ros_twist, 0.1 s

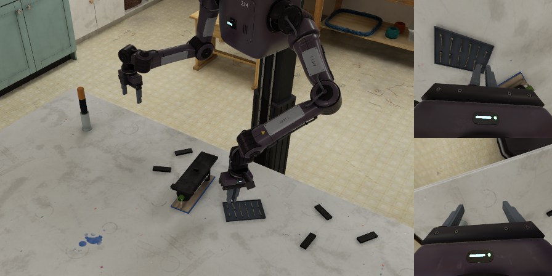R 404 -379 152, 1 -1 -100, -12 99 -1, 90. L 419 321 68, 11 -7 -99, 94 -31 12, 11. Base. Camera 1302 1258 1332, -50 -62 -61, -78 62 1

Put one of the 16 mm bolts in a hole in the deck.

right_twist: {linear: {x: 0.000, y: 0.000, z: 0.000}, angular: {x: 0.00, y: 0.00, z: 0.00}}
right_gripper: {position: 0.090}
left_twist: {linear: {x: 0.011, y: -0.017, z: -0.049}, angular: {x: 0.05, y: -0.09, z: -0.98}}
left_gripper: {position: 0.011}
cmd_vel: {linear: {x: 0.000, y: 0.000}, angular: {z: 0.00}}
